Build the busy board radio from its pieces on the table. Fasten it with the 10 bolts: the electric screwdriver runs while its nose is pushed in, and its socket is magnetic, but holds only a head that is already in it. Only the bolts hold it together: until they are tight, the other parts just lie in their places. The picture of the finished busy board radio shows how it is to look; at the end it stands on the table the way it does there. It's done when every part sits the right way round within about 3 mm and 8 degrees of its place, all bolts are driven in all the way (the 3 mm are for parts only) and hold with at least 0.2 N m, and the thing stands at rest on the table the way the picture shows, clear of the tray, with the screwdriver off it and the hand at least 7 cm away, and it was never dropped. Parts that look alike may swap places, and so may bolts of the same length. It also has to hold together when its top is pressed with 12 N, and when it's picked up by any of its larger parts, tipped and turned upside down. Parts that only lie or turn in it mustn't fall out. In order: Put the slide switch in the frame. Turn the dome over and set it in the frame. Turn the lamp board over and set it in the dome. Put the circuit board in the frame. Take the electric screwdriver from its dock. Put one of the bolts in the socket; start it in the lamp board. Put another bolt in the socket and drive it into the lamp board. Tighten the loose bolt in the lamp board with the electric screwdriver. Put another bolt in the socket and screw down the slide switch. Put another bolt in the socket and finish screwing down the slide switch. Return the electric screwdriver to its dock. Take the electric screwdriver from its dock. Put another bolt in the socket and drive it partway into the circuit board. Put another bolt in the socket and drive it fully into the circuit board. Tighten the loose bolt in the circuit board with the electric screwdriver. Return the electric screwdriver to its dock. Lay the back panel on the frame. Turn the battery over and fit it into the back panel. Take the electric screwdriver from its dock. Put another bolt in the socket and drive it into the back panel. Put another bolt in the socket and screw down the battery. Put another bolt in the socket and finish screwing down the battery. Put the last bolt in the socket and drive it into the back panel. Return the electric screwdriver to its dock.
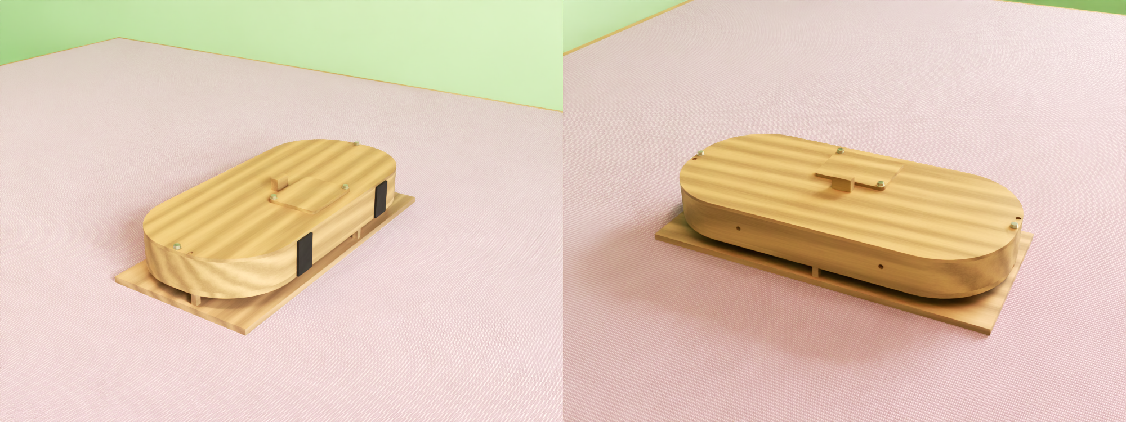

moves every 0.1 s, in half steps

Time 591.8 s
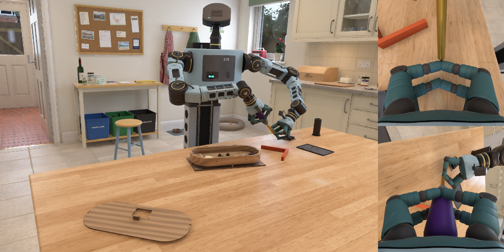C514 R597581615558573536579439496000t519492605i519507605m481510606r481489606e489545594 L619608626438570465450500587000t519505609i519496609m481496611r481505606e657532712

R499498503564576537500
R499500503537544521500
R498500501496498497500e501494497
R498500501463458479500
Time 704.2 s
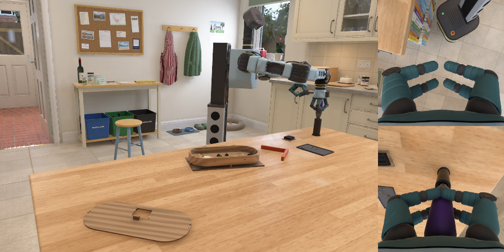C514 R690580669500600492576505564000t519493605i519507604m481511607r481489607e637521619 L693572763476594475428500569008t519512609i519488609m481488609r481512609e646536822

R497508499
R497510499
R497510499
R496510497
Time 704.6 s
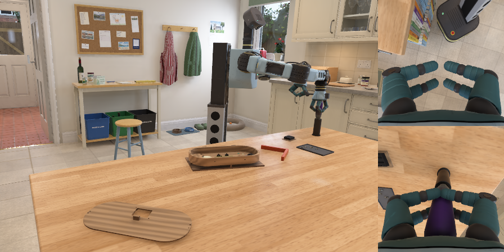C514 R690583669500600492576505564000t519493605i519507604m481511607r481489607e637522620 L693572763476594475428500569008t519512609i519488609m481488609r481512609e646536822

R496508497
R495508498
R496508500
R497496499
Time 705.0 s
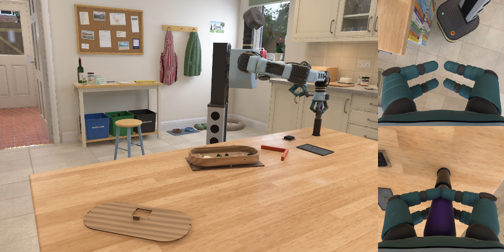C514 R690584669500600492576505564000t519493605i519507604m481511607r481489607e637522620 L693572763476594475428500569008t519512609i519488609m481488609r481512609e646536822

R496496500
hold
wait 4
R496498500m500490492r500511491
Rt500497502i500501502m500496498r500504497
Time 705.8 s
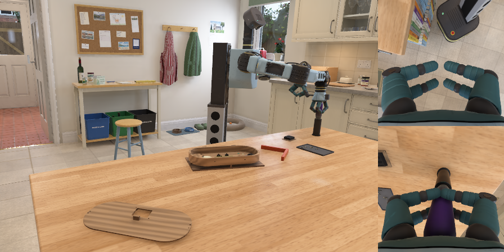C514 R690584669500600492576505564000t519493605i519507604m481511607r481489607e637522620 L693572763476594475428500569008t519512609i519488609m481488609r481512609e646536822

R493498499t500485508i500516510m500511507r500489506
Rt500478510i500527513m500522510r500478510
Rt499477509i500529513m500526511r500475510
Rt499483506i500531510m500526508r500481506
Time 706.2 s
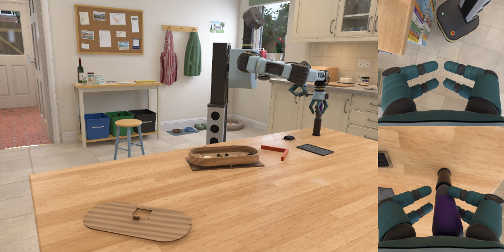C514 R690583669501600492576505565033t518474615i519523614m481525615r481473616e637522619 L692572763476594475428500569008t519512609i519488609m481488609r481512609e646536822

Rt500491503i500518504r500491502
Ri500505501m500504501
R497498499i500499499m500499499r500501500
Ri500499499r500501500
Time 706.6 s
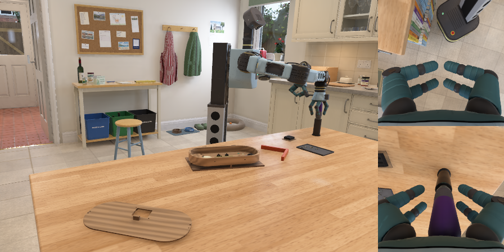C514 R690584669500600492576505565055t518465618i519536618m481537619r481465618e637522619 L693572763476594475428500569008t519512609i519488609m481488609r481512609e646536822

Rr500501500
Rr500499500
Rr500499500
R497492499
R497482499
R497466499
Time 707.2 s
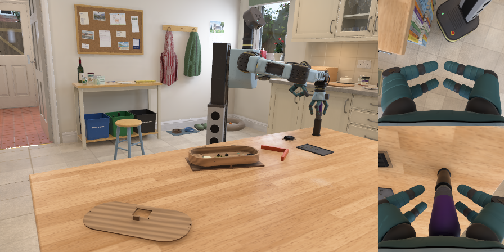C514 R690583669500600492576505565054t518465618i519535618m481535618r481465618e637522619 L693572763476594475428500569008t519512609i519488609m481488609r481512609e646536822

R500450500
R499432498
R499420498
R498416497
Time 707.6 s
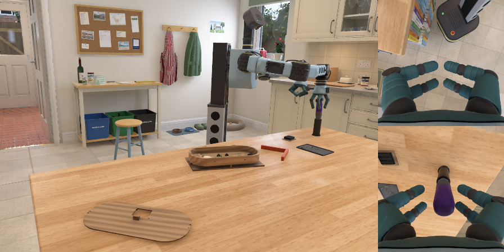C514 R690572669501600492576505564054t518465618i519535618m481535618r481465618e637518619 L693572763476594475428500569008t519512609i519488609m481488609r481512609e646536822

R497420499
R499426498
R499434498
R498448497e504472507
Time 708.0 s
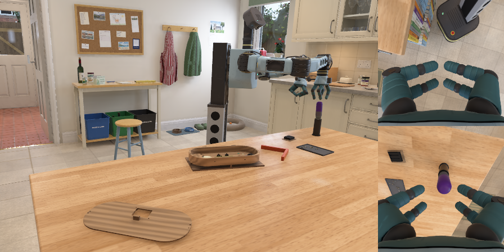C514 R690559669500600492576505565054t518465618i519535618m481535618r481465618e637513619 L693572763476594475428500569008t519512609i519488609m481488609r481512609e646536822

R497464499 Le503502496
R497480499e503486505
Le503512498
Re502490503
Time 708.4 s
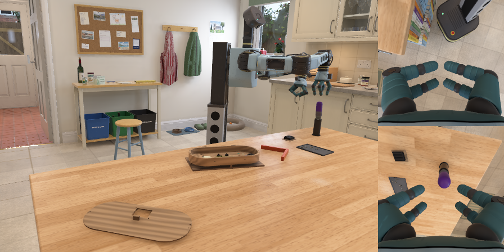C514 R690554669500600492576505564054t518465618i519535618m481535618r481465618e638510619 L693572763476594475428500569008t519512609i519488609m481488609r481512609e646535822

Le505512497
Re501492502
Le505512497
hold
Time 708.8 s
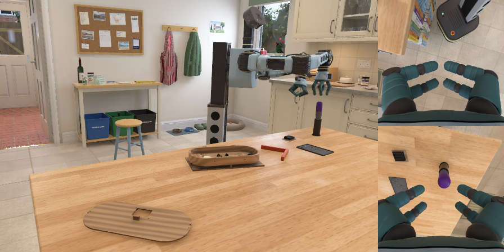C514 R690555669500600492576505565054t518465618i519535618m481535618r481465618e638510619 L693572763476594475428500569008t519512609i519488609m481488609r481512609e646535822

hold
hold
hold
R497498499503498501500
R497496499504498500500
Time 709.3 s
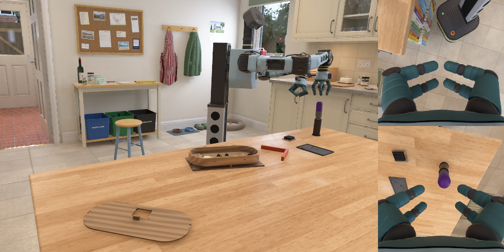C514 R690555669500600492576505565054t518465618i519535618m481535618r481465618e638511619 L693572763476594475428500569008t519512609i519488609m481488609r481512609e646536822

R499494498509500500500
R501492497512500500500
R502492499512500500500
R500494500509500500500
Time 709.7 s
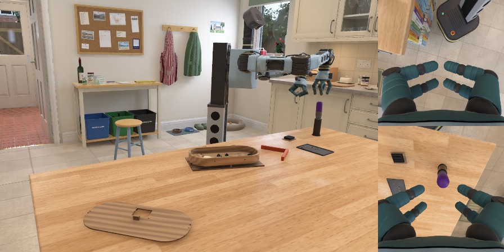C514 R691553669500600498576502565054t518465618i519535618m481535618r481465618e637511618 L693572763476594475428500569008t519512609i519488609m481488609r481512609e646536822

R498496501504500500500e499494498
hold
hold
hold
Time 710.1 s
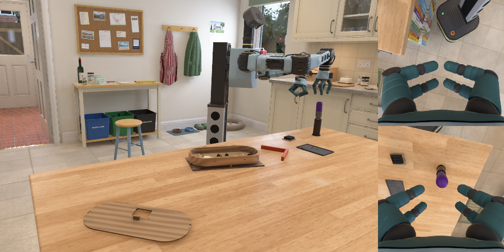C514 R691553669500600500576500565054t518465618i519535618m481535618r481465618e637510618 L693572763476594475428500569008t519512609i519488609m481488609r481512609e646535822

hold
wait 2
R497502499
R496508500
R497520502497500499500
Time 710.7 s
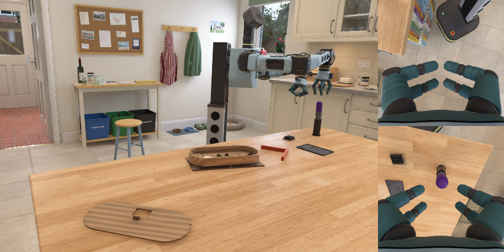C514 R691554669500600500576500565054t518465618i519535618m481535618r481465618e637510618 L693572763476594475428500569008t519512609i519488609m481488609r481512609e646535822

R497534504
R497546504495500498500
R497556504495500498500
R495562503
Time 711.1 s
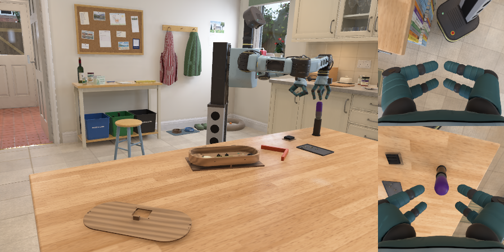C514 R691562670500600496576502565054t518465618i519535618m481535618r481465618e637513619 L693572763476594475428500569008t519512609i519488609m481488609r481512609e646535822

R496566500497500499500
R497564499
R499564498
R499558498
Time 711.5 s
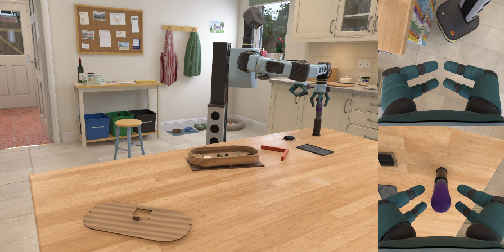C514 R691574670500600496576503565054t518465618i519535618m481535618r481465618e637518619 L693572763476594475428500569008t519512609i519488609m481488609r481512609e646535822

R499550498
R498540497
R498526497
R498516497
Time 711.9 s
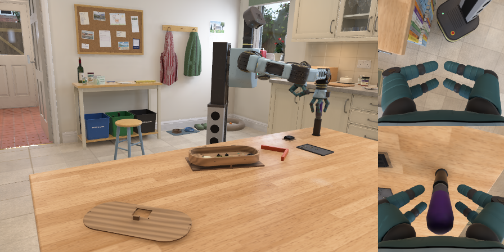C514 R691580670500600496576503565054t518465618i519535618m481535618r481465618e637522620 L693572763476594475428500569008t519512609i519488609m481488609r481512609e646535822

hold
hold
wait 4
R497502499
R496506497
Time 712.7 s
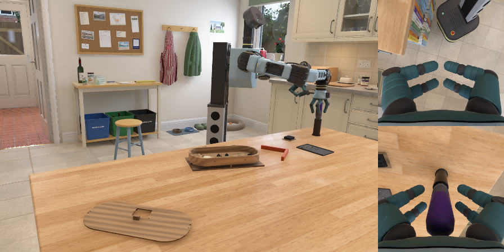C514 R691581670500600496576503565054t518465618i519535618m481535618r481465618e636522619 L693572763476594475428500569008t519512609i519488609m481488609r481512609e646535822

R496510497
R496512497e500498500
R496512497
R496510497
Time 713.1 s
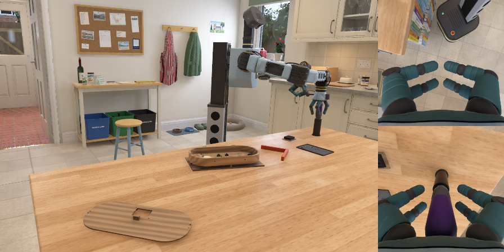C514 R691583670500600496576503565054t518465618i519535618m481535618r481465618e636523619 L693572763476594475428500569008t519512609i519488609m481488609r481512609e646535822

R498510497
R499510498
R499510498
R497512499
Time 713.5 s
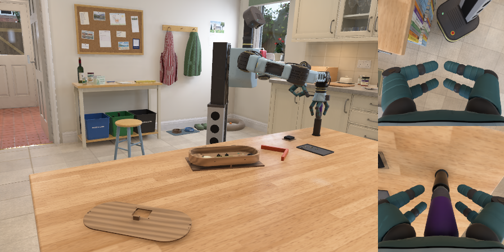C514 R691585670500600496576502565054t518465618i519535618m481535618r481465618e636523620 L692572763476594475428500569008t519512609i519488609m481488609r481512609e646535822

R497498499
hold
hold
hold
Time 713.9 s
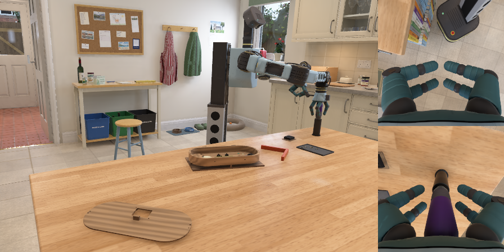C514 R691584670500600496576503565054t518465618i519535618m481535618r481465618e636523620 L693572763476594475428500569008t519512609i519488609m481488609r481512609e646535822

hold
R496500497
Rt500505497i500494496m500494496r500506496
Rt500507495i500493495m500493495r500507495
Rt500506495i500493495r500507495
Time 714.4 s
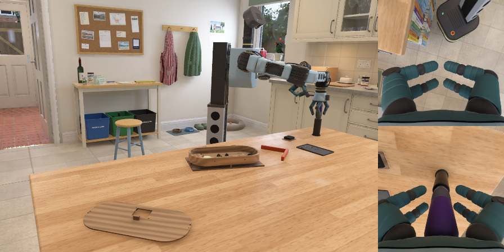C514 R691584670500600496576503565044t519470614i519530614m481530614r481469614e636523619 L693572763476594475428500569008t519512609i519488609m481488609r481512609e646535822

Rt500504496i500495496m500495496r500505496
Rt500503497i500497497m500497497r500503497
Rt500503497i500497497m500497497r500503497
Rt500503498m500497498
Rt500503498i500497498m500497498r500503498
Rt500504499i500496499m500497499r500503499
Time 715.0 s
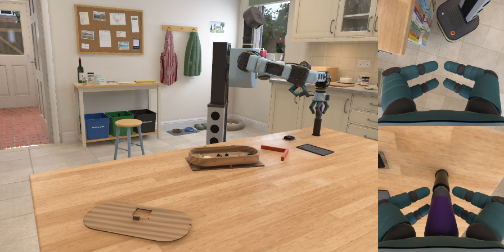C514 R691584670500600496576503565034t519475610i519525610m481525610r481474610e636523619 L693572763476594475428500569008t519512609i519488609m481488609r481512609e646535822

Rt500504499i500496499m500497499r500504499
Rt500505500i500495500m500496500r500504500
Rt500505500i500495500m500495500r500505500
Rt500505500i500495500m500495500r500505500
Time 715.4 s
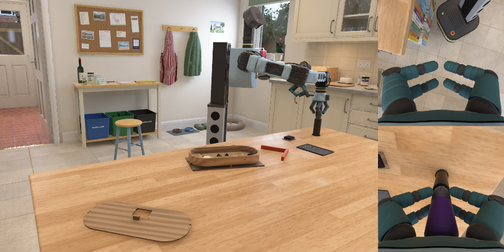C514 R691584670500600496576503565022t519482609i519520609m481520609r481480609e636523619 L693572763476594475428500569008t519512609i519488609m481488609r481512609e646535822

Rt500505500i500495500m500495500r500505500
Rt500505500i500495500m500495500r500505500
Rt500505500i500495500m500495500r500505500
Rt500505500i500495500m500500499r500503500
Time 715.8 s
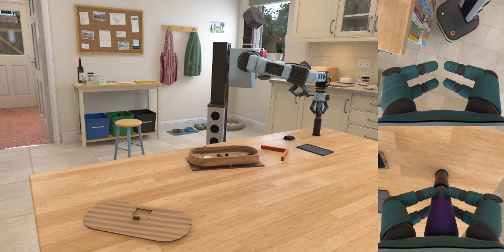C514 R691584670500600496576503565011t519487609i519514609m481516610r481484610e636523619 L693572763476594475428500569008t519512609i519488609m481488609r481512609e646535822

R497500499t500505500i500495500r500500499
Rt500505500i500500499m500501499
Rt500506499
Rt500506499i500501499
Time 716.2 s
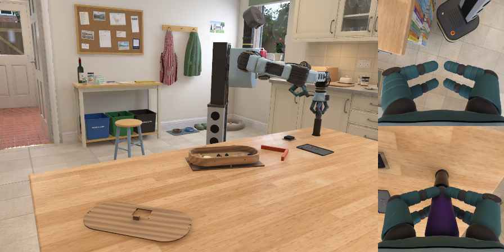C514 R691584670500600496576503565008t519490610i519514610m481518609r481483609e636523619 L692572763476594475428500569008t519512609i519488609m481488609r481512609e646535822

Rt500502498i500497498m500498499r500502499
Rt500506495i500489494m500490494r500510494
Rt500509490i500483487m500483488r500516488
Rt500511489i500482485m500481485r500518486
Ri500485487m500483486r500516487
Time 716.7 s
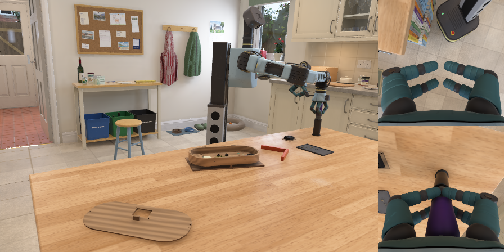C514 R691584670500600496576503565001t519492609i519510608m481516608r481486608e636523619 L693572763476594475428500569008t519512609i519488609m481488609r481512609e646535822

Rt500510491
R499496498
R499494498
R498486497
R498476497
R496460497
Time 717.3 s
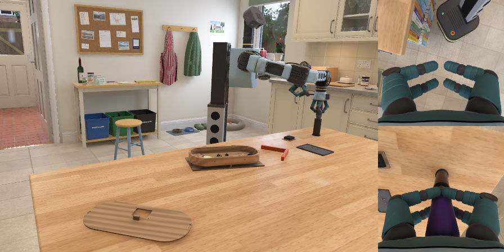C514 R691583670500600496576503565001t519492609i519509608m481516608r481486608e636523619 L693572763476594475428500569008t519512609i519488609m481488609r481512609e646535822

R496446497
R496434500
R498428501
R499420503
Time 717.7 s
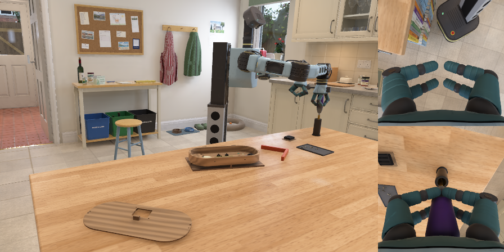C514 R691571670501600496576502565001t519492608i519509608m481516608r481486608e636519618 L693572763476594475428500569008t519512609i519488609m481488609r481512609e646535822

R500418504
R500420504
R499428503
R497444502e506470506
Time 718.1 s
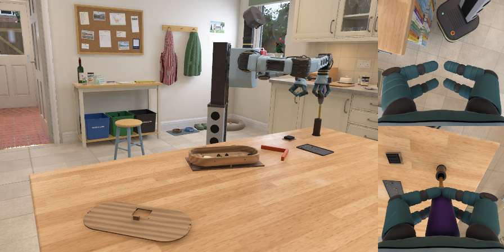C514 R691559670500600496576502565001t519492608i519509608m481516608r481486608e637513619 L693572763476594475428500569008t519512609i519488609m481488609r481512609e646535822

R497462502
R497478502
hold
hold
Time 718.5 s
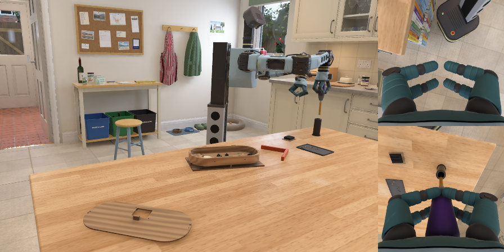C514 R691555671500600496576503565000t519492608i519509607m481516608r481486608e638510620 L693572763476594475428500569008t519512609i519488609m481488609r481512609e646535822

hold
R495498498
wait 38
R497496499
R497492499
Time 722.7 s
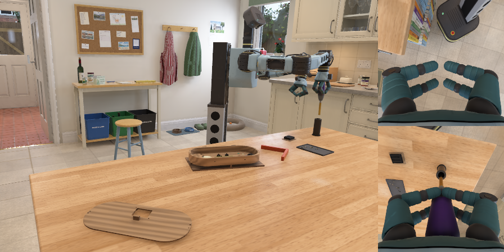C514 R691555671500600496576503565000t519492608i519509607m481516608r481486608e638510620 L693572763476594475428500569008t519512609i519488609m481488609r481512609e646535822

R497486499
R497482499
R496480500
R496482500
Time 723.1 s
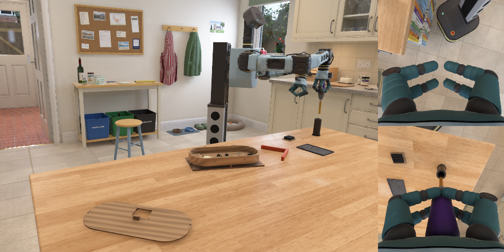C514 R691553671500600496576503565000t519492608i519509607m481516608r481486608e638510620 L693572763476594475428500569008t519512609i519488609m481488609r481512609e646535822

R496484500
hold
hold
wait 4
B500500498
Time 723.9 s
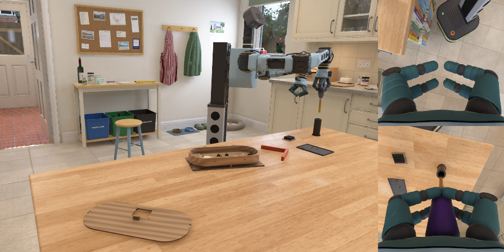C514 R691551671500600496576503565000t519492608i519509607m481516608r481486608e638509620 L693572763476594475428500569008t519512609i519488609m481488609r481512609e646535822

B498497490
B496493476
B494489460
B492486446
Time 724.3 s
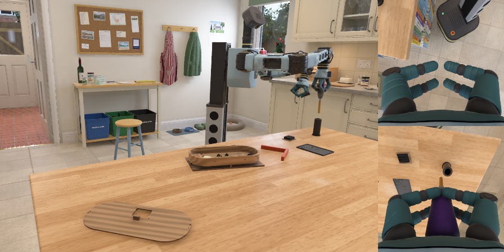C514 R687551665500600495579503562000t519492608i519509607m481516608r481486608e630509614 L693573757475594476431500572008t519512609i519488609m481488609r481512609e650535816

B489484435
B488482428
B487481425
B488480425
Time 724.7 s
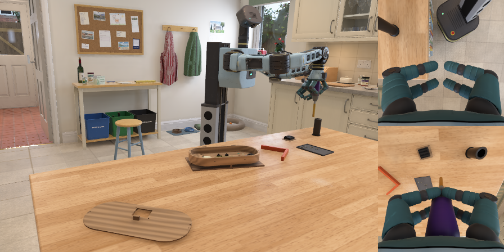C514 R666551636499600496590503543000t519493608i519509607m481516608r481486608e602509600 L692572725470594482448500586008t519512609i519488609m481488609r481512609e662535794

B488482429
B490484437
B492487448
B494490461
